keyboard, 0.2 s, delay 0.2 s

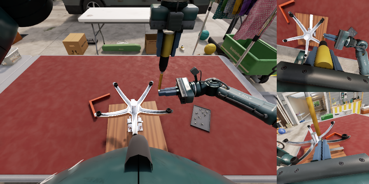R 99 384 354, -99 17 0, 0 0 100, 2. L 86 191 350, 0 100 -3, 100 0 -1, 34. Base. Head 0 47. Camera 597, 0 73 68, 100 0 0

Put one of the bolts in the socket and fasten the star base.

R> a1 r4 s2 k5 x2 L> x34
